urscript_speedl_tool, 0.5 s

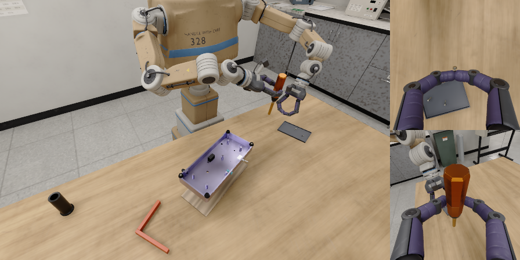R 308 386 654, 89 39 23, 17 18 -97, 22, tips 0 -19 145, 0 20 146. L 421 590 749, -36 89 -29, -55 4 83, 0, tips 0 6 129, 0 -6 130. Base. Camera 717, -1 68 74, 100 2 0

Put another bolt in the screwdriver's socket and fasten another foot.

speedl(in_tool([0.000, 0.000, 0.000, 0.00, 0.00, 0.00]), a=5) # right
rq_move(241) # right
set_thumb([0.000, 0.000, 0.000]) # right
set_index([0.000, 0.000, 0.000]) # right
speedl(in_tool([0.026, -0.001, 0.003, 0.16, 0.19, -0.23]), a=5) # left
rq_move(255) # left
set_thumb([0.000, 0.000, 0.000]) # left
set_index([0.000, 0.000, 0.000]) # left
set_base([0.000, 0.000, 0.000])
